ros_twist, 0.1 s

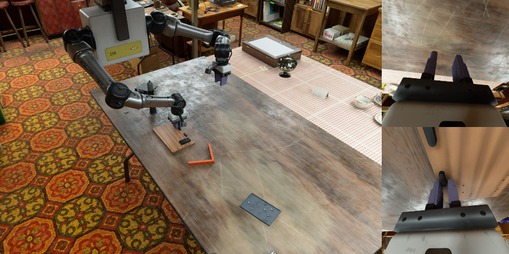R 390 136 26, -11 0 -99, 0 -100 0, 15. L 480 367 283, 0 0 -100, -100 -1 0, 35. Base. Camera 1601 -513 1083, -67 41 -62, 54 84 -2

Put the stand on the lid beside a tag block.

right_twist: {linear: {x: 0.000, y: 0.000, z: 0.080}, angular: {x: 0.00, y: 0.00, z: 0.00}}
right_gripper: {position: 0.015}
left_twist: {linear: {x: 0.000, y: 0.000, z: 0.000}, angular: {x: 0.00, y: 0.00, z: 0.00}}
left_gripper: {position: 0.035}
cmd_vel: {linear: {x: 0.000, y: 0.000}, angular: {z: 0.00}}
